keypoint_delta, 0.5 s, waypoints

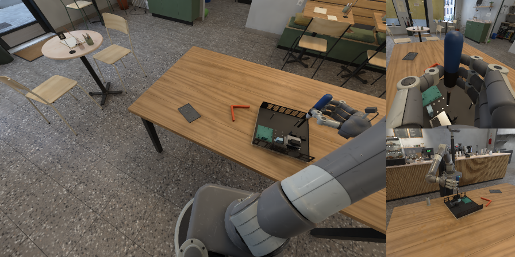R 574 514 451, -54 19 82, 84 -1 55, 26, tips 0 -24 176, 30 24 177, 0 25 178, -30 24 178. Base. Head 12 56. Camera 788, 0 83 56, 100 0 0

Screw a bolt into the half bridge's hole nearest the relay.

R349522607489506483459506473t500523491i500489496m500487496r500485494 B500500500
